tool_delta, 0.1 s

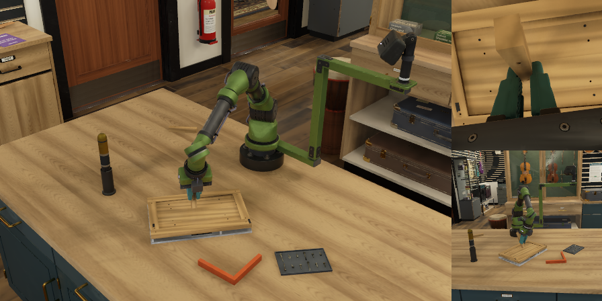R -98 950 1373, -9 92 37, 97 0 23, 15. Camera 1051, 0 50 87, 100 0 0

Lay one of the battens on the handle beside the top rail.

R506496496500482501485
